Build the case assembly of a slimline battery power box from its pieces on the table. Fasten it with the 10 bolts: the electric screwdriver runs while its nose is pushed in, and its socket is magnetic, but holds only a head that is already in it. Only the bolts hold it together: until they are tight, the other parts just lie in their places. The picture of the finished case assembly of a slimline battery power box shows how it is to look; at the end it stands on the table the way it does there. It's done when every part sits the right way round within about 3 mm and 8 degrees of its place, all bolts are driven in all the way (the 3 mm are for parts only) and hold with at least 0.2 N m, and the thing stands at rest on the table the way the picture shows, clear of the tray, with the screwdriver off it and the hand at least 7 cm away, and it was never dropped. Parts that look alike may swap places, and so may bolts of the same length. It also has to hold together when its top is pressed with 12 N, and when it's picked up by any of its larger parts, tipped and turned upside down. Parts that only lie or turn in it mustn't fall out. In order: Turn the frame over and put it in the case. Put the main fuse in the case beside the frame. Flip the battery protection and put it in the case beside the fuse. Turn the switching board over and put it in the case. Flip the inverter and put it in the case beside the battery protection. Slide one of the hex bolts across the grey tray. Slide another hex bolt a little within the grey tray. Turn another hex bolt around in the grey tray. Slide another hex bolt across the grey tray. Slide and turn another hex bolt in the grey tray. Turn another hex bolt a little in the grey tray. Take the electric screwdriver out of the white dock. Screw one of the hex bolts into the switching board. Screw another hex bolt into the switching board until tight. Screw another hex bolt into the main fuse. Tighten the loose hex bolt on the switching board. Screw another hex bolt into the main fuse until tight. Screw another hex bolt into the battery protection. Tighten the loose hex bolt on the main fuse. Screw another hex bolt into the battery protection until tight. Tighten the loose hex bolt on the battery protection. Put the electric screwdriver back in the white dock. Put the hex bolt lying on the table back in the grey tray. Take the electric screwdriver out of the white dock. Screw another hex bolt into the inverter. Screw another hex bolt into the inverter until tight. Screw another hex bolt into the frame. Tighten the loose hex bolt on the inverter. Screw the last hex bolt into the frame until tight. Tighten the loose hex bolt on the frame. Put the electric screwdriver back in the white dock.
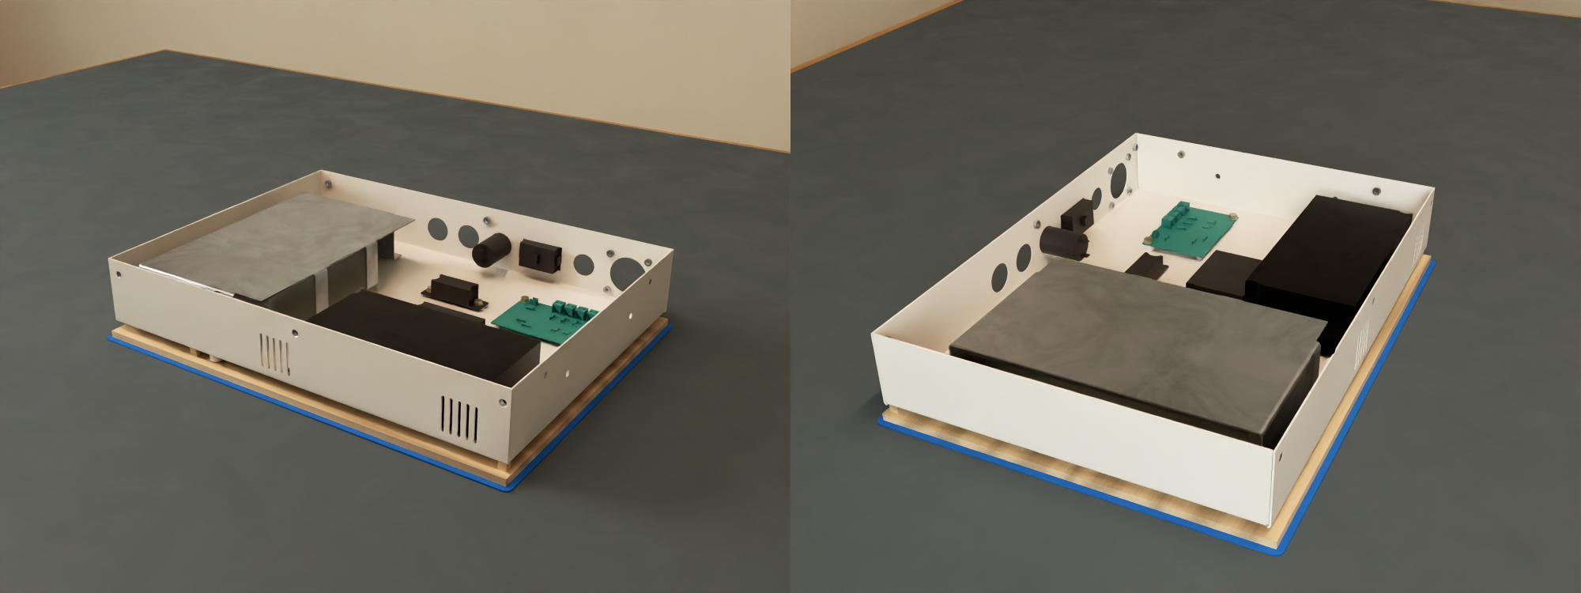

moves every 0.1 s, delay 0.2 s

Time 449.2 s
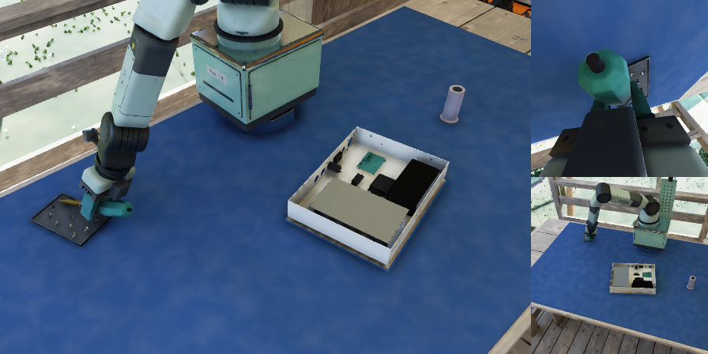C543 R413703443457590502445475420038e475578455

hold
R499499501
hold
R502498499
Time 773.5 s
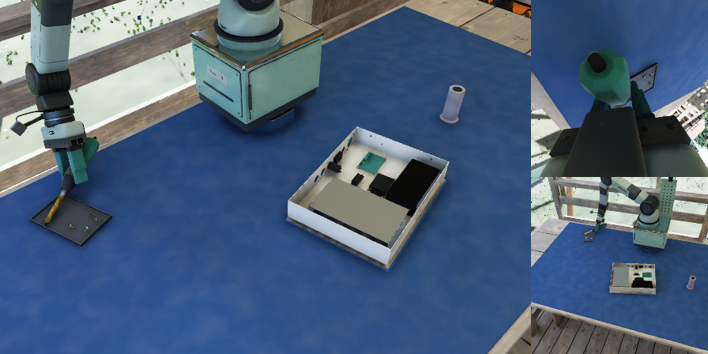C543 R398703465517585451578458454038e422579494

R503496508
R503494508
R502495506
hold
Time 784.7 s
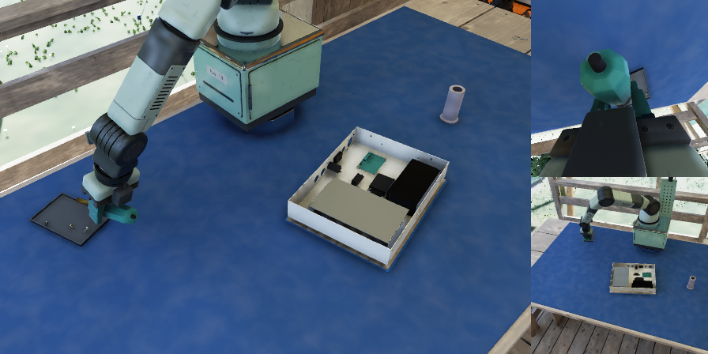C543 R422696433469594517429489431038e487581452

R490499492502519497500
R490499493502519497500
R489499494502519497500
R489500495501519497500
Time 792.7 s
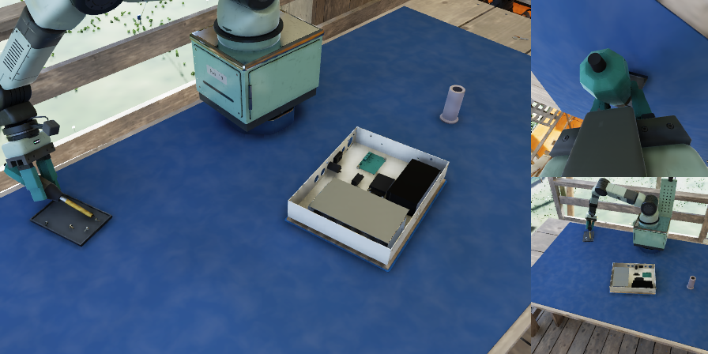C543 R387702453524588459525536590038e429592476

R504501498
R506500498
R507500497
R505500498
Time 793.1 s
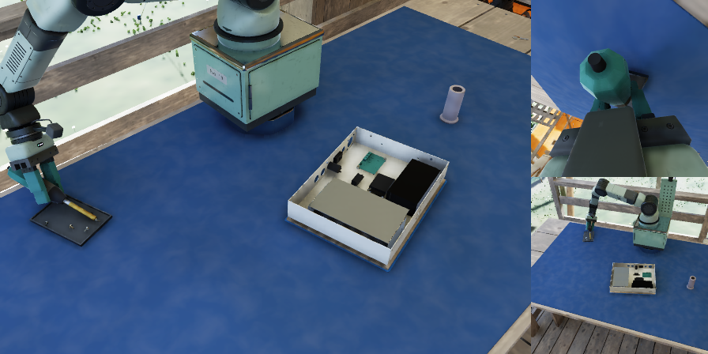C543 R389703452525587458525536590038e430592476

R503500499
hold
hold
R498499501
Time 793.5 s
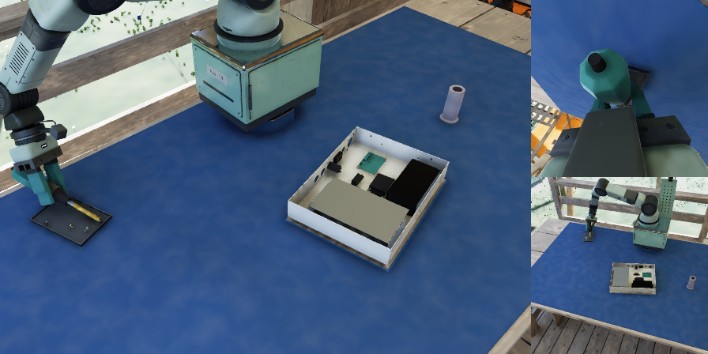C543 R391703451525587458525536590038e431591475

R495497502
R491495503
R492494503
R495496503
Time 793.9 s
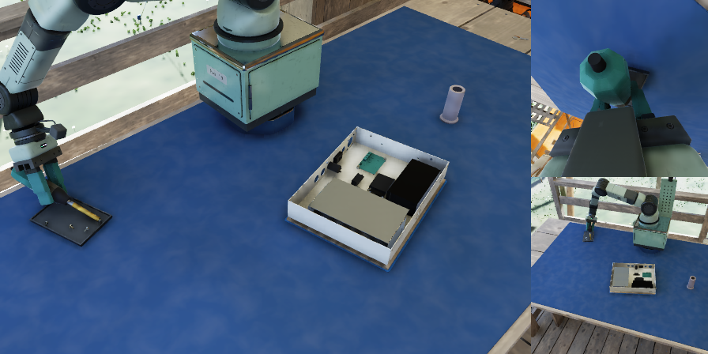C543 R389703452524588459525536590038e430591476

hold
hold
hold
hold
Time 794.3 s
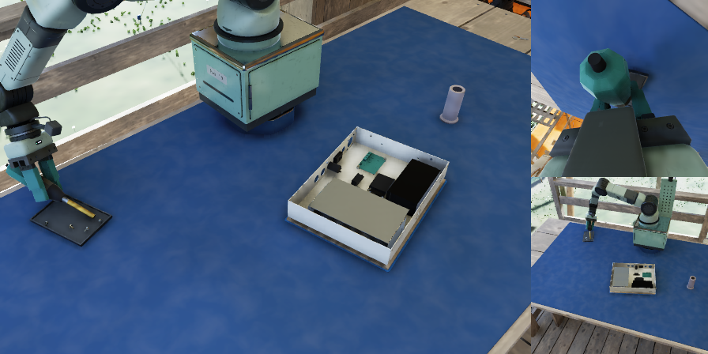C543 R388702452524588459525536590038e430591476

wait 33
R500499500
R503501499
R506503498
R507503497
R505501498
R503500499
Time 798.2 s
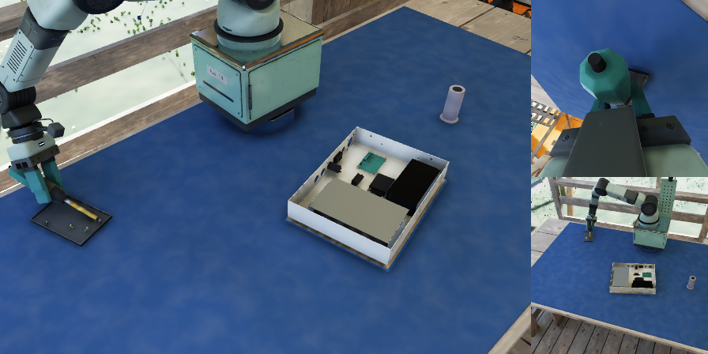C543 R389703452524588459525536590038e430591475

R503500499
hold
hold
R498499501
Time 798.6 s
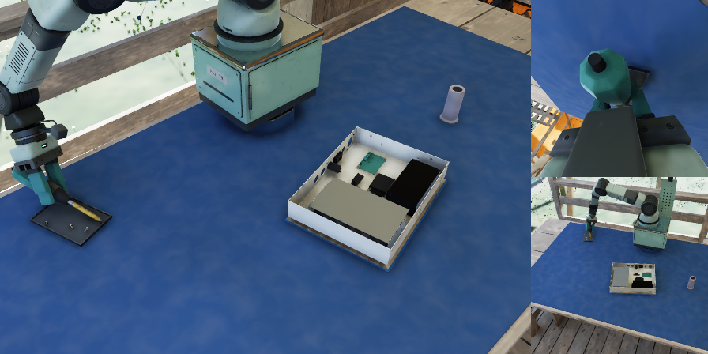C543 R391703451525587458525536590038e431591475

R496498501
R493496503
R492494504
R494495504
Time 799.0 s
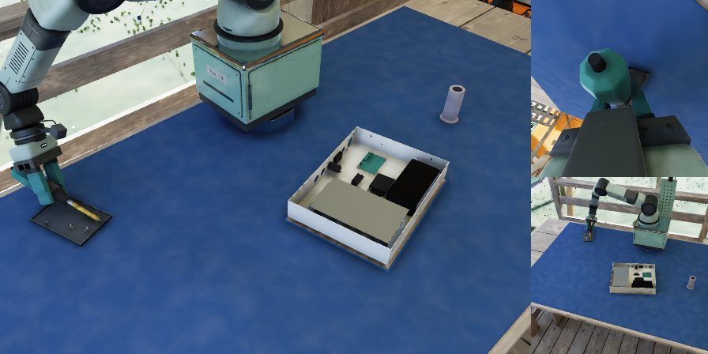C543 R389703452524588459525536590038e430591476

R497497502
hold
hold
hold
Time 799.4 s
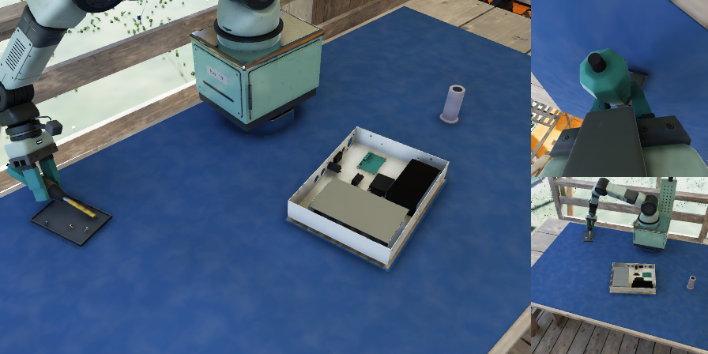C543 R388702453524588459525536590038e430591476

hold
hold
hold
hold
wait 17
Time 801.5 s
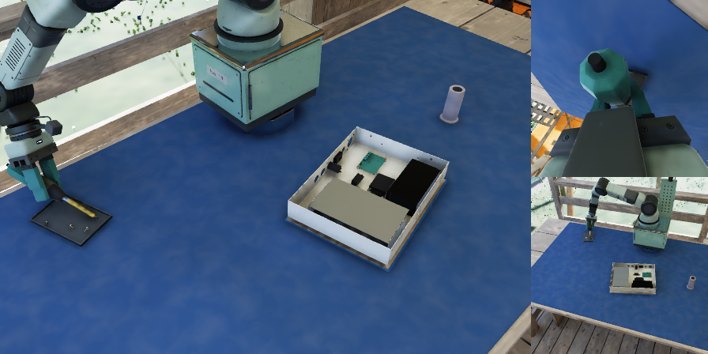C543 R388702453524588459525536590038e430591476

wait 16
R501491498501499501500
R504479496501498502500
R507466492502497504500
R510458488502495506500
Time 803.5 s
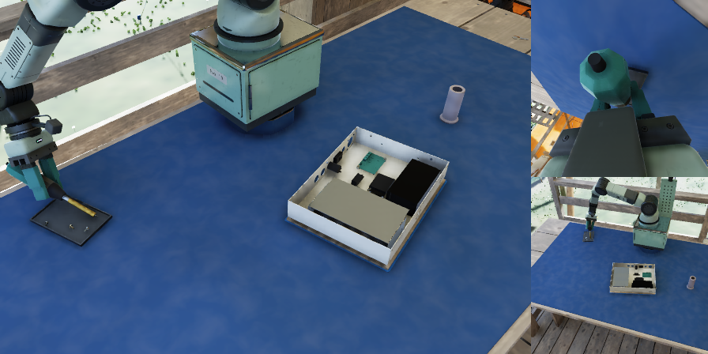C543 R389698452524588460523535591038e432587476

R518456481503493508500
R527463478503492508500e542466487
R536474474503492508500
R542482472502493509500
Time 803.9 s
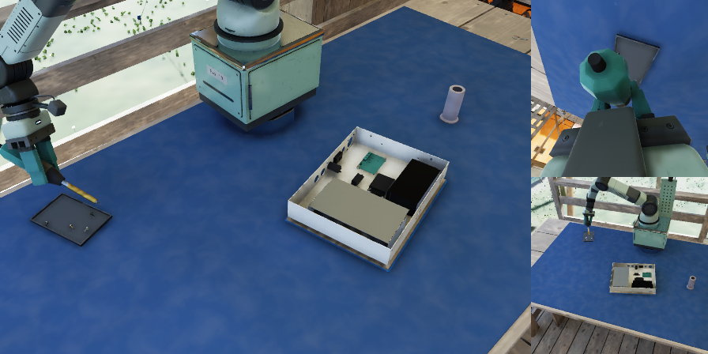C543 R396681445518592465511534593038e446572472

R545489472502493508500
R546491472502493508500
R547492474502493508500
R548492477501493508500
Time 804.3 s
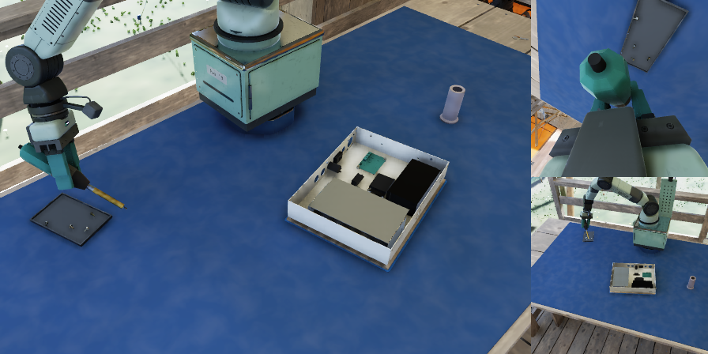C543 R415676433509595469497531595038e465563467

R549493481501493507500
R551493483501493507500e545487501
R554493484501493508500
R555493485500493509500
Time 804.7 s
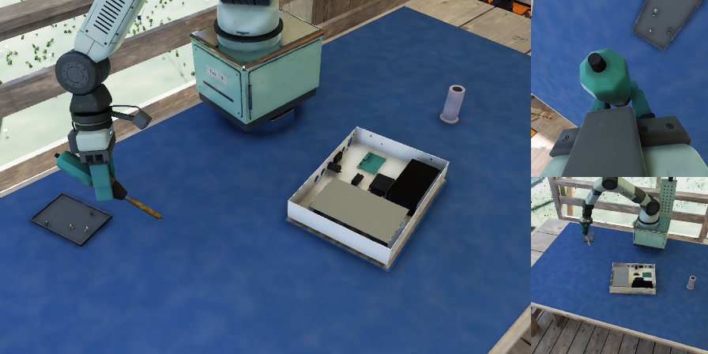C543 R436673424502596472484528595038e483556467

R552493489500494508500
R553493491500494508500
R553493493500493508500
R553493495500493508500
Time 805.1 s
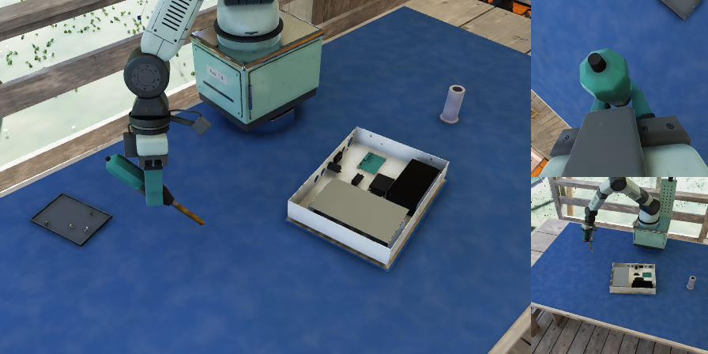C543 R459671419492596471472525593038e502552471

R554492497500493508500
R554491499499493508500
R554492503499493508500
R556493506499493508500
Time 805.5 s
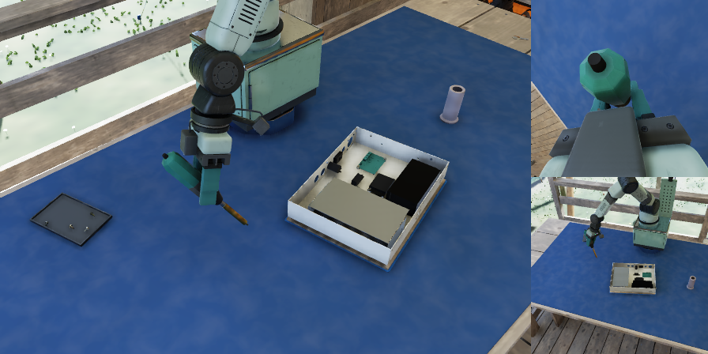C543 R482668418484594470459521589038e522550478

R557494509499493508500
R554495510499494508500
R553495513498494508500
R552496516498493508500
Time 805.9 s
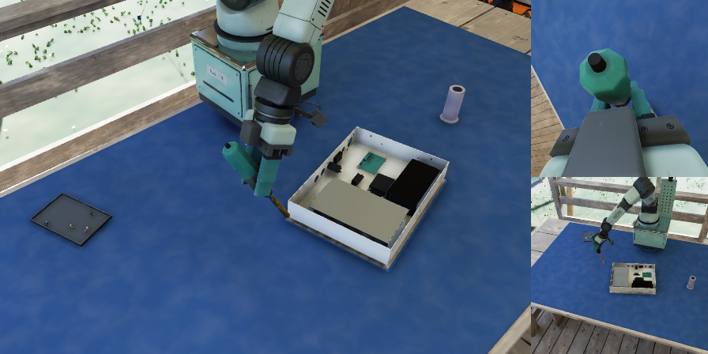C543 R505665421476591467449517584038e546554492

R553496519498493508500e551526553
R549496521498493508500
R551496524497493508500
R550497525497493508500
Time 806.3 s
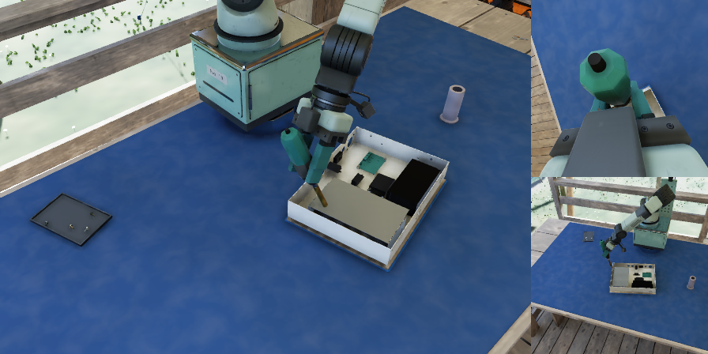C543 R527664429469587461439513578038e567564513

R548497526497493508500
R545497527497493508500
R543497530497493507500
R543497533497493507500e507533558
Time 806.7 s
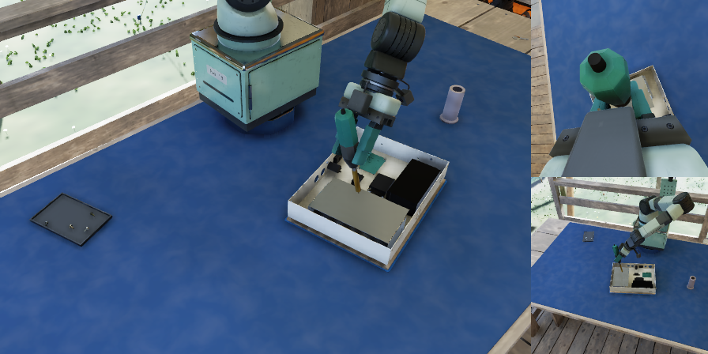C543 R547663440464581454430509571038e578577539

R542498536497493507500
R538499537496494507500
R536505537496493508500
R532512534496493508500
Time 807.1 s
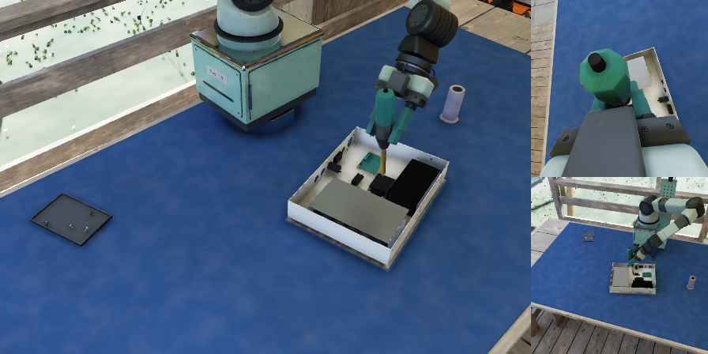C543 R564662455461575446423505563038e579590563

R523521525496494506500
R514527515497495505500
R507527508498497503500
R502521504
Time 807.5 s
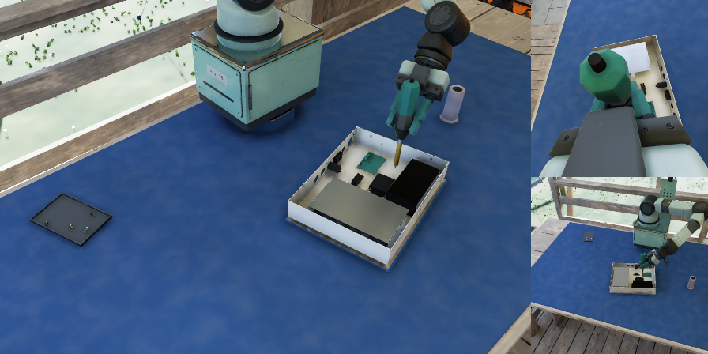C543 R575670466459567438417500556038e577604576

R500512501
R500505500
hold
hold
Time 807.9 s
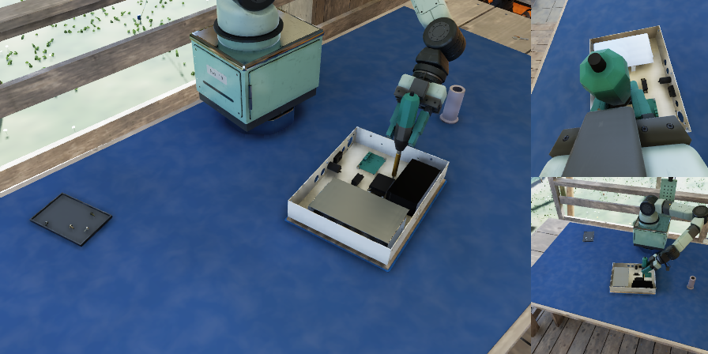C543 R575677467459566438417500555038e577609577

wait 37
R501501500
R501502500
R501502500
R501502500
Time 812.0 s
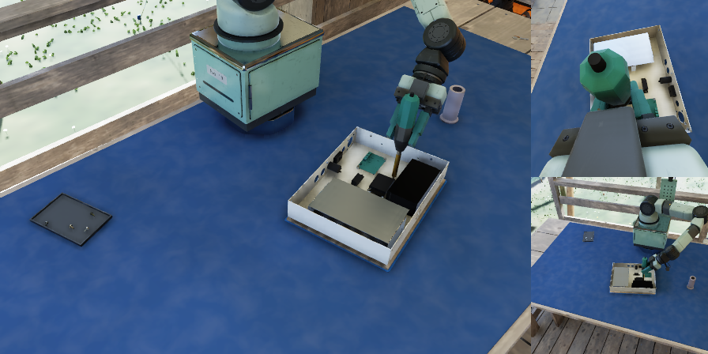C543 R576677467459566438417500555038e577609576

hold
R500501501
hold
hold
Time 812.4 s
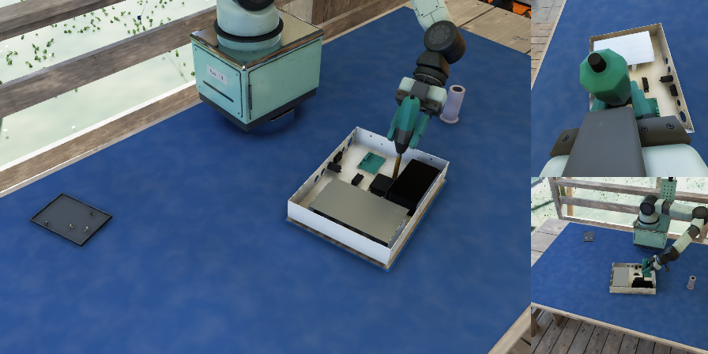C543 R576678466459566438417500555038e577610576

hold
hold
hold
hold
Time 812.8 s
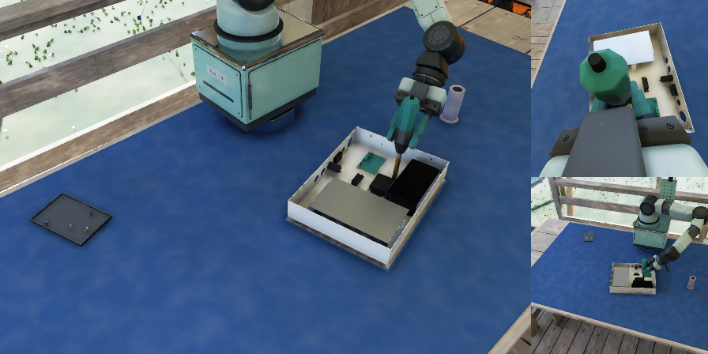C543 R576678467459566438417500555038e577610576

R501499499
R502499498
hold
hold
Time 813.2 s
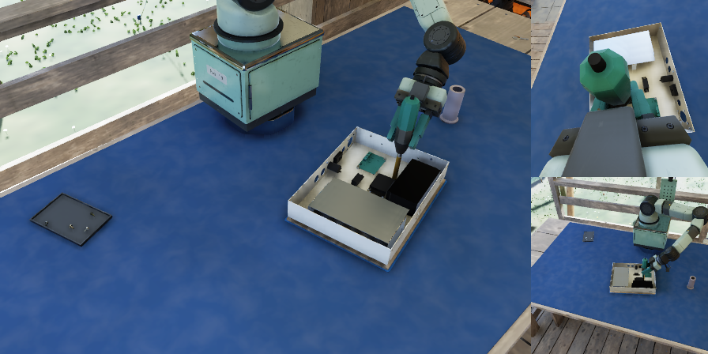C543 R576678466459566438417500555038e578610576

R500500500
hold
R500501501
R500501501
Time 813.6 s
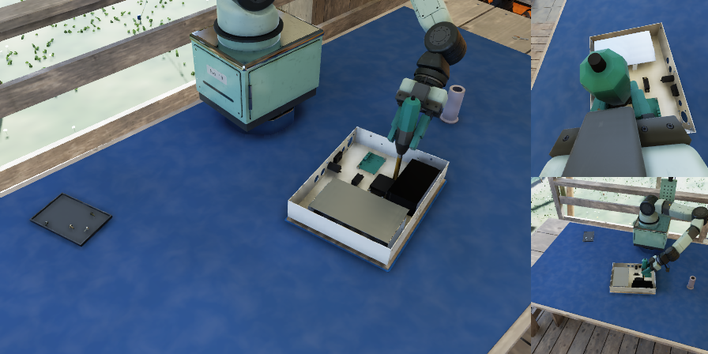C543 R576678466459566438417500555038e578610576

R501501501
hold
hold
hold
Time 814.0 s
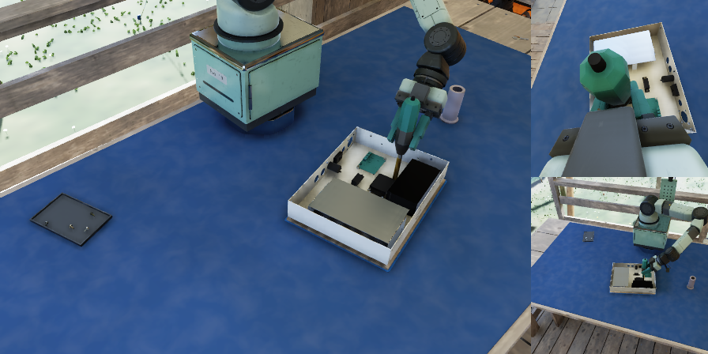C543 R576679466458566437417500555038e578611576

hold
R500501500
hold
hold
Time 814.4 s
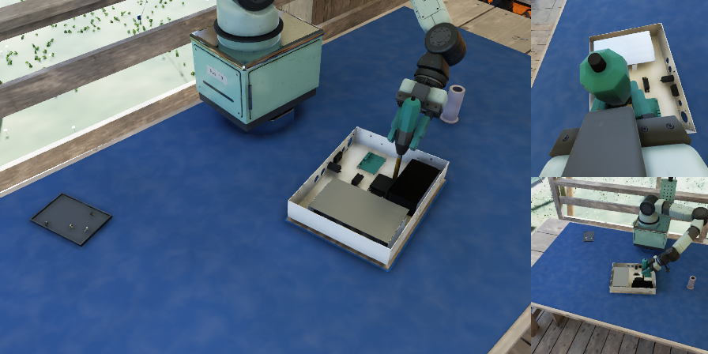C543 R576679466458566437417500555038e578611576

hold
hold
hold
hold
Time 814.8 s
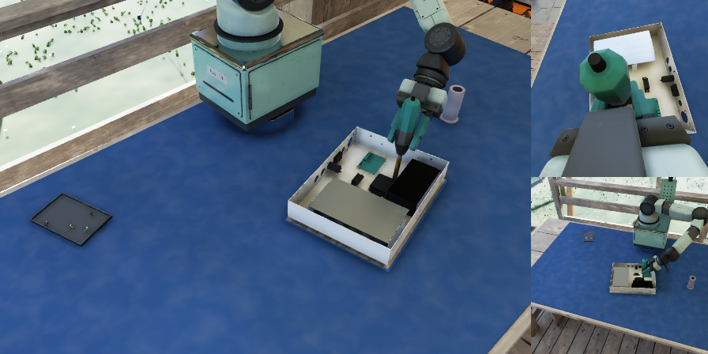C543 R576679466458566437417500555038e578611576

hold
hold
hold
hold
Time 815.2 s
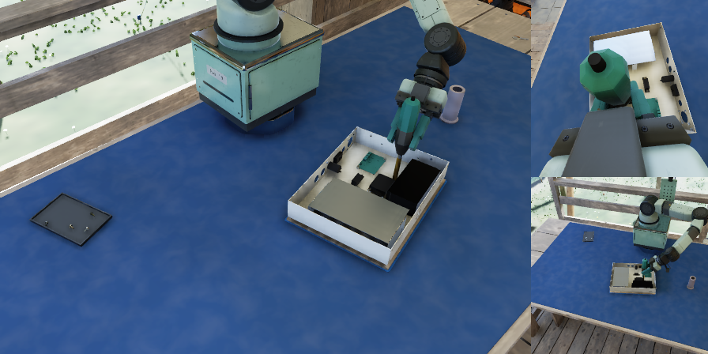C543 R576679466458566437417500555038e578611576

hold
hold
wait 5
R500501500
R500502500
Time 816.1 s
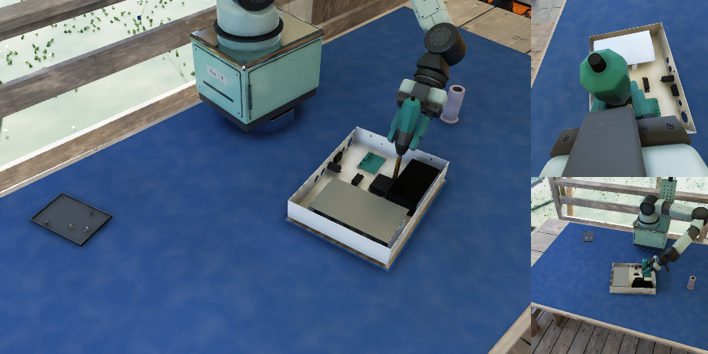C543 R576679466458566437417500555038e578611576

R500503499
R500503499
hold
R500502500
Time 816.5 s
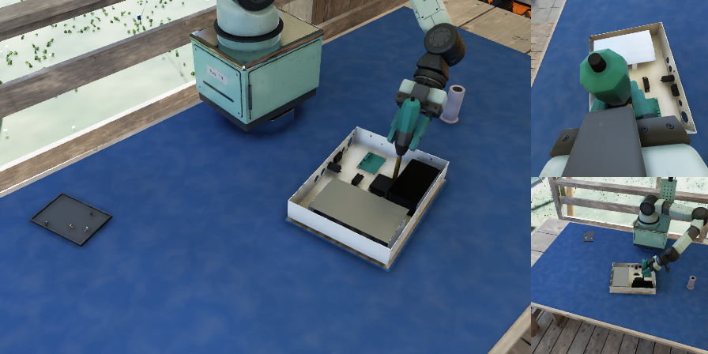C543 R576679466459566438417500555038e578611575

hold
hold
hold
hold
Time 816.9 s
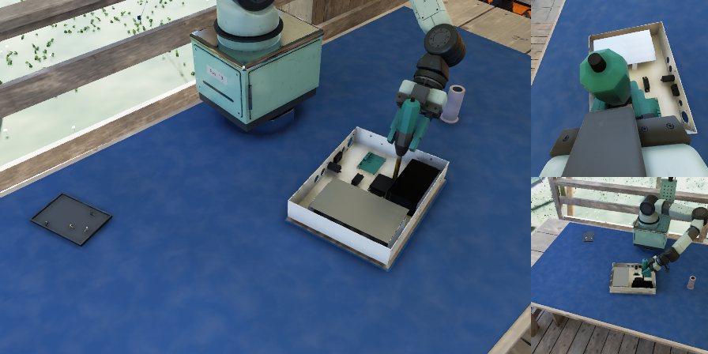C543 R576679466459566438417500555038e578611576

hold
hold
hold
hold
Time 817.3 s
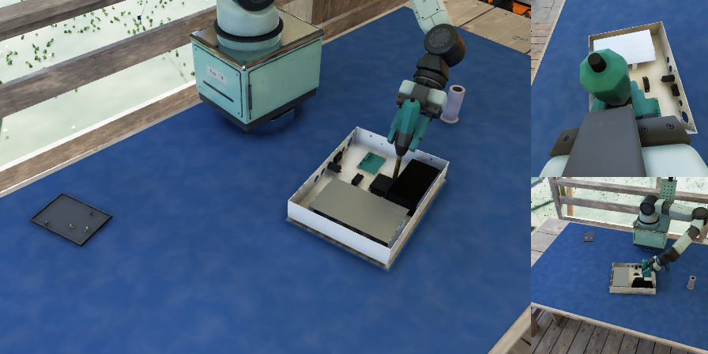C543 R576679466459566438417500555038e578611576

hold
hold
R500502500
hold
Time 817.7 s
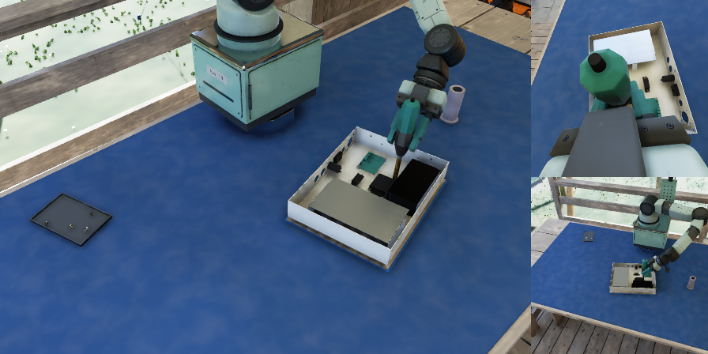C543 R576679466459566438417500555038e578611576

hold
hold
hold
hold
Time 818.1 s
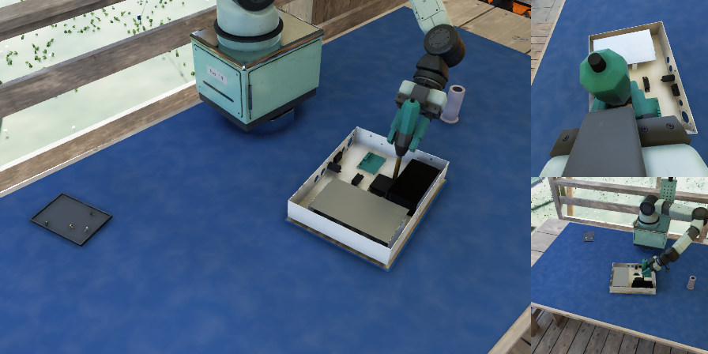C543 R576680466459566437417500555038e578611576

hold
hold
hold
hold
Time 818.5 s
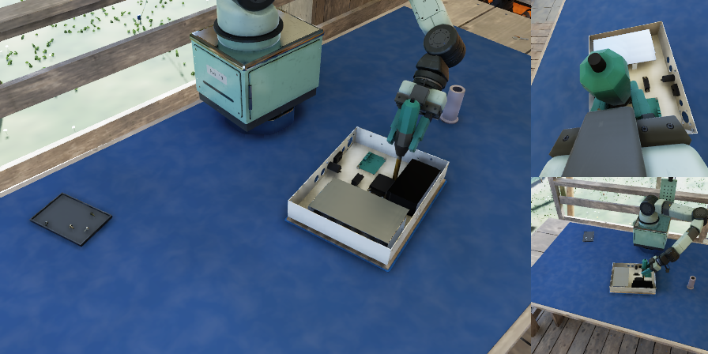C543 R576680466459566437417500555038e578611576

hold
R500501499
hold
R500501500
hold
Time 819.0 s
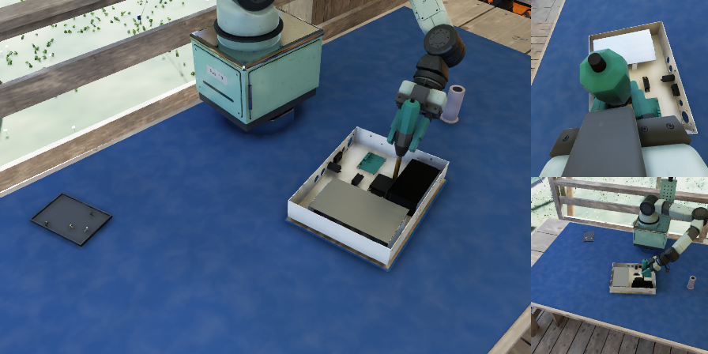C543 R576680466459566438417500555038e578611575

R501502500
hold
R500502501
hold
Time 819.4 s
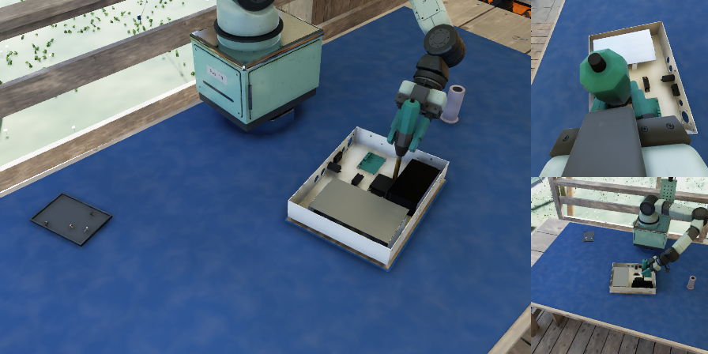C543 R576680466458566438417500555038e578612575

R500503500
R500503500
hold
hold
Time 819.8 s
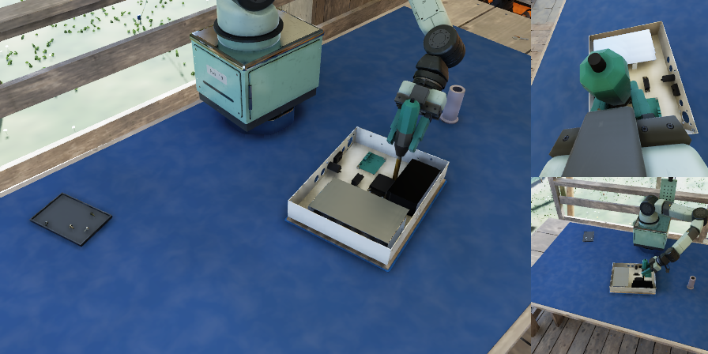C543 R576680466459566437417500555038e578612576

hold
hold
R499502500
hold
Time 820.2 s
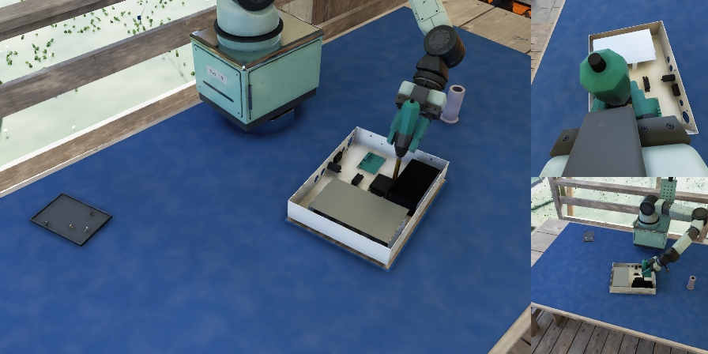C543 R576680466459566437416500554038e578612576

hold
hold
hold
R500499500
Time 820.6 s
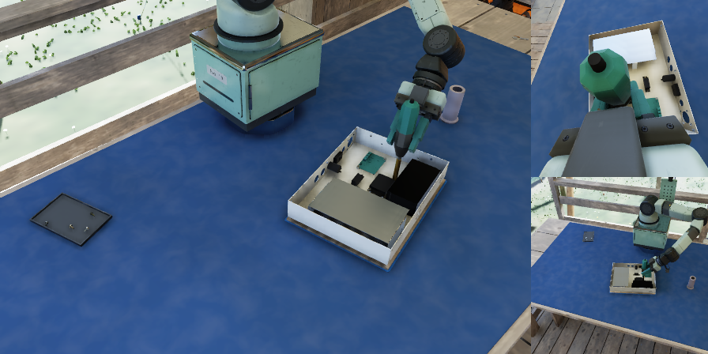C543 R576680466459566437416500555038e578611576

R500496499
R499494499
R499491499e499498501
R500488500
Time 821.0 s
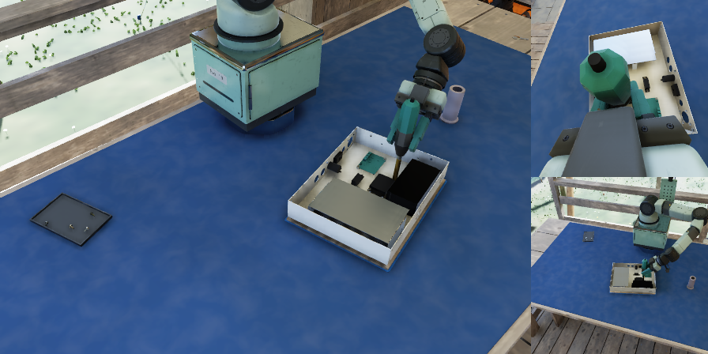C543 R576679466459566438417500555038e578610575

R500491500
R500495500
hold
hold
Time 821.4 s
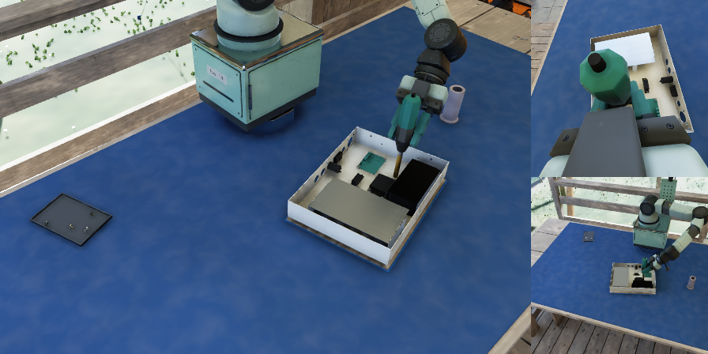C543 R576676466459567438417500555038e577609576

hold
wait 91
R500496500
R500490500
R499483500500501500500
